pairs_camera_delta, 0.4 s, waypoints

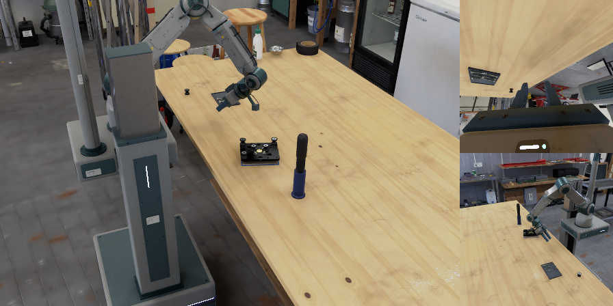R -30 -192 1989, -57 39 72, -54 47 -69, 34. Base. Camera 1006, -1 -84 -54

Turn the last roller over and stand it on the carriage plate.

position x=-83 y=-70 z=+126 rotation rx=-0.2 ry=+3.2 rz=+2.2 | base forward=+0 left=+0 turn_left=+0.0
